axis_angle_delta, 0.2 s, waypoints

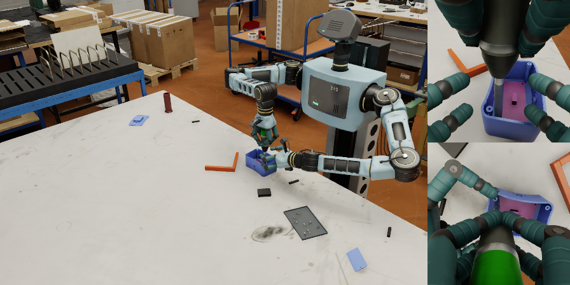R 416 -63 153, 1 0 -100, 17 -98 0, 0, tips 21 -3 126, 19 8 128, -19 9 129, -19 -13 130. L 416 -53 92, 10 -95 -29, -99 -10 0, 54, tips 19 35 118, 19 -35 118, -19 -35 118, -19 35 118. Base. Camera 1330 863 929, -50 -70 -51, -79 61 -6

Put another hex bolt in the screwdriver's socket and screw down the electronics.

right position: 0.0 -0.4 0.0; rotation: 0.47 0.88 -0.01 0.2; thumb: -0.3 1.2 -0.8; index: 0.0 -2.8 -1.9; middle: 0.0 -3.0 -2.1; ring: 0.0 3.3 -2.2
left position: 0.0 0.0 0.0; gripper: 5.4; thumb: 0.0 0.0 0.0; index: 0.0 0.0 0.0; middle: 0.0 0.0 0.0; ring: 0.0 0.0 0.0
base: 0.0 0.0 0.0
